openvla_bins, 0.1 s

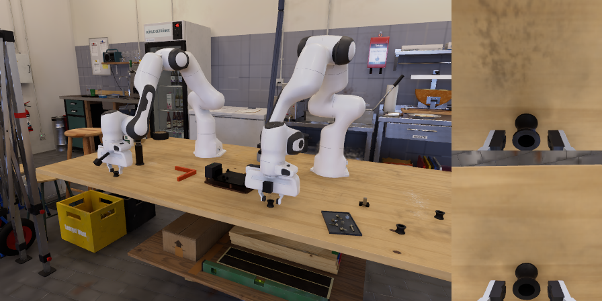R -530 96 1387, 0 97 25, -88 -12 46, 44. L 168 181 1070, 0 97 25, 88 12 -45, 44. Camera 1229, 0 -97 -25

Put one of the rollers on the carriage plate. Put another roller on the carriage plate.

128 128 128 128 128 128 140 128 128 128 128 128 128 140
